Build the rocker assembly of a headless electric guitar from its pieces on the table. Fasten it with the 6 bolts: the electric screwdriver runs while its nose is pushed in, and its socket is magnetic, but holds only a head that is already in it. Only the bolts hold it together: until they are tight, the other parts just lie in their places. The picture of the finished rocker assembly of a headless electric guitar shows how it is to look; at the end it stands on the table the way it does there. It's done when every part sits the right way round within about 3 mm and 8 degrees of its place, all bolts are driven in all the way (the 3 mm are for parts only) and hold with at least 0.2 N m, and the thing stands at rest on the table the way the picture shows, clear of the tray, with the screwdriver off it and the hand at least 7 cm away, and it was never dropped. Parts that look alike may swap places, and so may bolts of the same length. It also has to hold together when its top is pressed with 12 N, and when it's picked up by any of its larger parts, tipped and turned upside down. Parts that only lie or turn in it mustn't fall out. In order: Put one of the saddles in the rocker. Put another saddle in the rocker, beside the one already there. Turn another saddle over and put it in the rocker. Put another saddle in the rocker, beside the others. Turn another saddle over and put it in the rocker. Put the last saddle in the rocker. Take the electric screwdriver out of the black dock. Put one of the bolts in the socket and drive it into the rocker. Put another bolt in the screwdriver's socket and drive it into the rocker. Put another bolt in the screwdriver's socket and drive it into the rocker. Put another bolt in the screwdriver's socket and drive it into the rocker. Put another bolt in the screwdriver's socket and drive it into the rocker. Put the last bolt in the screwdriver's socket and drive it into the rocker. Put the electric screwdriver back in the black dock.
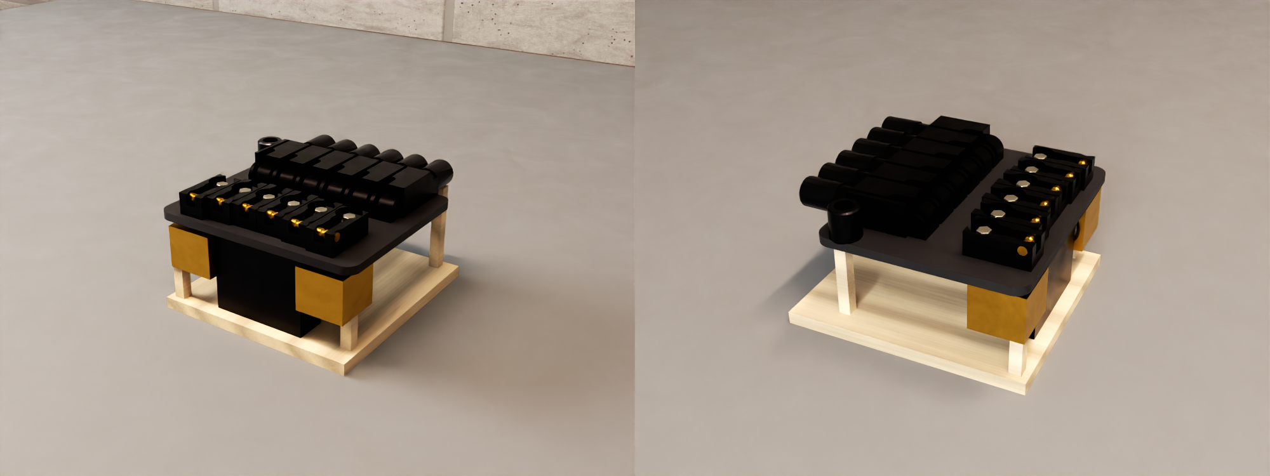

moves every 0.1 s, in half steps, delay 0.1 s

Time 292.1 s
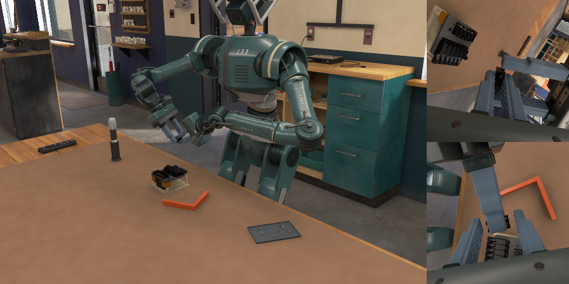C519 R467625615552584485450516415043e423584697 L464626616431552551448416515010e572606563

R500500500500500500460
R500500500500500500463
hold
hold
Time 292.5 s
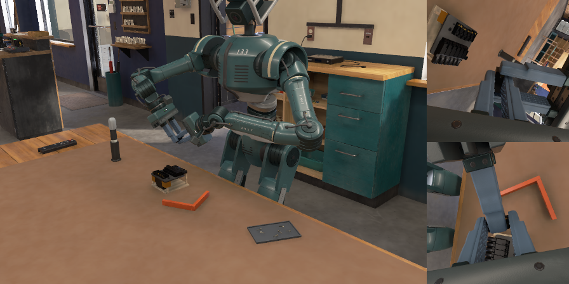C519 R467625615552584485450516415029e423584697 L464626616431552551448416515010e572606563

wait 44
L500500500501500501514
L500500500501500501510
R500500500
hold
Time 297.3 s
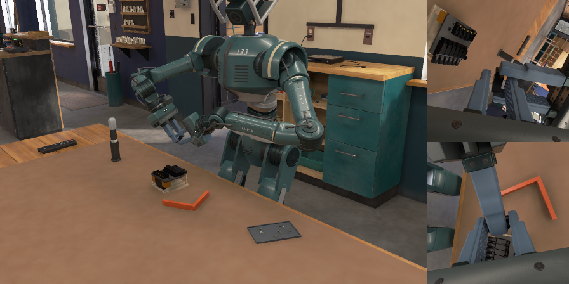C519 R467625616552584485450516415029e423584697 L464626616431551552449415515020e573606563

L501498499
L506496497
L510492493
L516488488
L525484480
